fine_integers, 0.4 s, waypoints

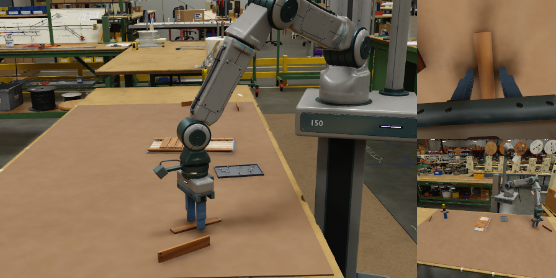R 505 -326 16, 0 0 -100, -70 -72 0, 42. Base. Camera 1535 27 547, -92 -28 -28, -29 96 -2
50535,-32622,1560,29086,-11801,26,4244,0,0,0

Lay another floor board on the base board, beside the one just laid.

50548,-32639,1514,29096,-11793,40,3654,-7,-1,2
